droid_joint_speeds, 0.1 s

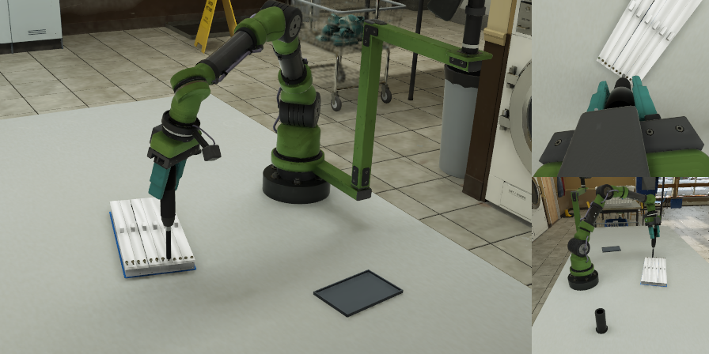R joints -44 33 -16 75 -34 86 68, 445 218 945, 15 -25 -96, -86 -50 0, 36. Camera 950 1445 1538, -47 -79 -40, -87 50 3

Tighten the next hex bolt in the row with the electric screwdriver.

[0.00, 0.00, 0.00, 0.00, 0.00, 0.00, 0.00, 1.00]
